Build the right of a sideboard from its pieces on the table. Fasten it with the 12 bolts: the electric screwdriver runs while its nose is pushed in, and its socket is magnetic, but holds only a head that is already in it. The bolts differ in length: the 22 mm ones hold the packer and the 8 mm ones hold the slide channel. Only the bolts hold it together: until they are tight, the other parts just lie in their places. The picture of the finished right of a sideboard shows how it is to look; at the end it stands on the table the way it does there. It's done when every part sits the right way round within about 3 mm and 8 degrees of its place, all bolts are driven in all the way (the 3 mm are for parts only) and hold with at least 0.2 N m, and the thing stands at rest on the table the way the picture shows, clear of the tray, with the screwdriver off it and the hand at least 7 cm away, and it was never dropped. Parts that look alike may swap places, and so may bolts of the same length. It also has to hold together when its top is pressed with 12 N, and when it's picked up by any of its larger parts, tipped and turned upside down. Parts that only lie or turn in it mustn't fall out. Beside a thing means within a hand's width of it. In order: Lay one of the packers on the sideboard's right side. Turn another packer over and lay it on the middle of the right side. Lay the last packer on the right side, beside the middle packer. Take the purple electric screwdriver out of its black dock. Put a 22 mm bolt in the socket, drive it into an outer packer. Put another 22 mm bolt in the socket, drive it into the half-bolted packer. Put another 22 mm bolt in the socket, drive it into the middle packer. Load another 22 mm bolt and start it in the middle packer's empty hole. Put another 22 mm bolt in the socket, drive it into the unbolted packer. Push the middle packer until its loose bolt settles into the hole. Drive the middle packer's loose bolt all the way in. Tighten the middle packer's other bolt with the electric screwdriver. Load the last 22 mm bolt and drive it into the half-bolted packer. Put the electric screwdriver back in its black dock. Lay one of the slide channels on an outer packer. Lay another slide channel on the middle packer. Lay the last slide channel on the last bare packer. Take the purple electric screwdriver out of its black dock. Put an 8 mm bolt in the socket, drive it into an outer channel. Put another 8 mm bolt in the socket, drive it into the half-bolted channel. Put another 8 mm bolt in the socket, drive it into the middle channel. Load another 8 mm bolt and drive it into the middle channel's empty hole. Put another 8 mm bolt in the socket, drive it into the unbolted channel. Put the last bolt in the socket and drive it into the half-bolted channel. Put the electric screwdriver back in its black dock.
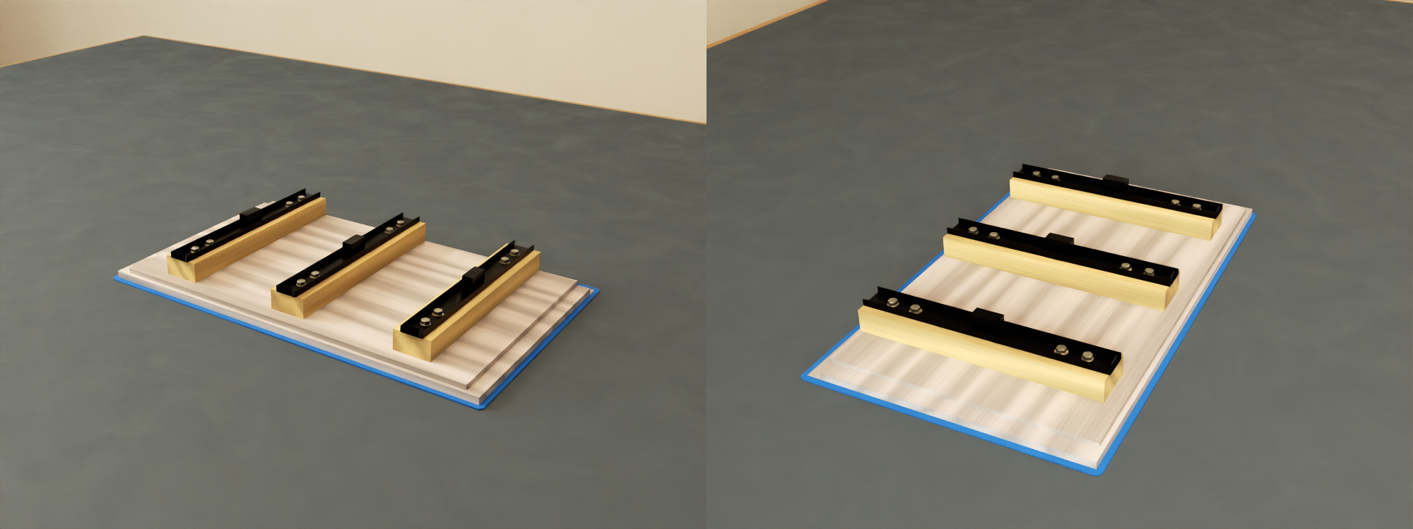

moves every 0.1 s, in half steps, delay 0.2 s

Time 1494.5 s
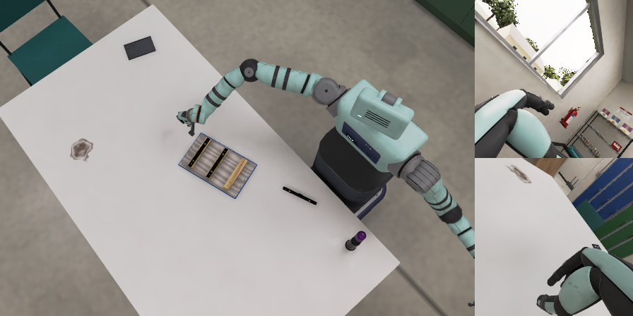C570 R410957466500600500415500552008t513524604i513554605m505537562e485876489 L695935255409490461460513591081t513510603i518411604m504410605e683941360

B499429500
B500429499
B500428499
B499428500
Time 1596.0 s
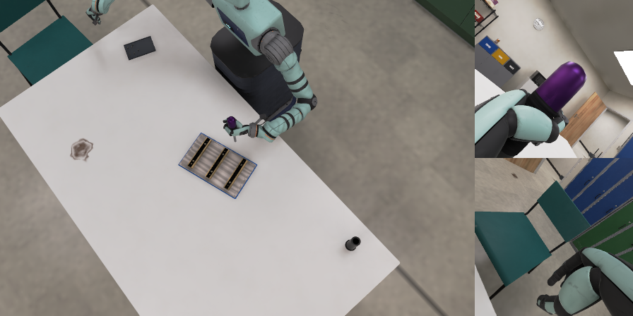C570 R293960607501600501415500553009t513524604i513554605m505537562e371892635 L462917443426488566565513575000t530449588i517471567m505474564e557956484

R504492502498500501500 L505492504498500501500
hold
R503500501
hold
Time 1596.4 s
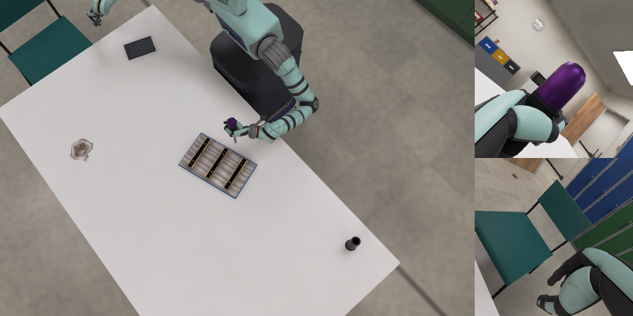C570 R293960607500600500415500552009t513524604i513554605m505537562e372895637 L463918444426487566565514575000t530449588i516471567m505474564e559957483

hold
hold
hold
hold
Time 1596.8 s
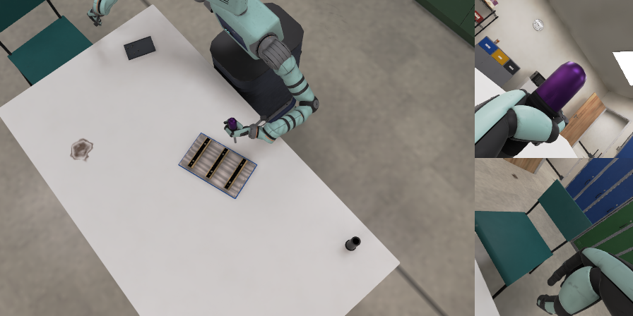C570 R293961607500600500415500552009t513524604i513554605m505537562e372895637 L463919444426487566565514575000t530449588i516471567m505474564e558957483

hold
hold
hold
hold
hold
hold
hold
hold
hold
hold
hold
hold
hold
Lm501491477
hold
hold
hold
hold
hold
hold
hold
Lm500491477
hold
hold
hold
hold
hold
hold
hold
hold
hold
Lm500491478
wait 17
Rt500499501i500502501
Rt500492502i499510502
Rt500480502i500522502
Rt500471499i500529498
